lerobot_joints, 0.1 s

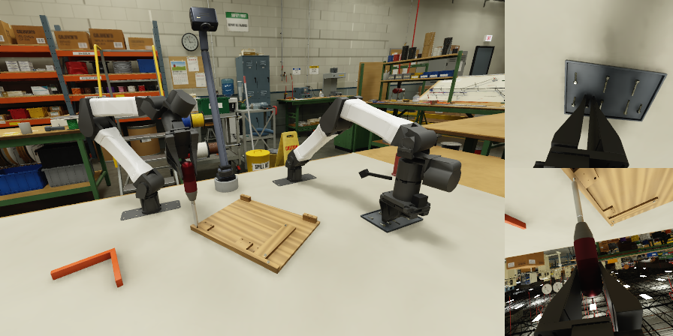R joints 50 -41 131 42 125 28, 272 -172 945, 83 10 -55, -11 99 1, 35. L joints -6 48 60 73 90 -10, 479 354 777, -1 0 -100, 7 100 0, 10. Camera 891 -222 1161, -88 34 -33, 38 93 -5
{"right_j1.pos": 50.4, "right_j2.pos": -40.5, "right_j3.pos": 130.7, "right_j4.pos": 42.0, "right_j5.pos": 125.4, "right_j6.pos": 28.2, "right_grip.pos": 47, "left_j1.pos": -6.2, "left_j2.pos": 48.4, "left_j3.pos": 59.7, "left_j4.pos": 72.6, "left_j5.pos": 90.3, "left_j6.pos": -10.4, "left_grip.pos": 14}

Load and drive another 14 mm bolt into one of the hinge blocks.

{"right_j1.pos": 50.4, "right_j2.pos": -40.5, "right_j3.pos": 131.0, "right_j4.pos": 41.7, "right_j5.pos": 125.4, "right_j6.pos": 28.3, "right_grip.pos": 33, "left_j1.pos": -6.2, "left_j2.pos": 48.4, "left_j3.pos": 59.7, "left_j4.pos": 72.6, "left_j5.pos": 90.3, "left_j6.pos": -10.4, "left_grip.pos": 14}
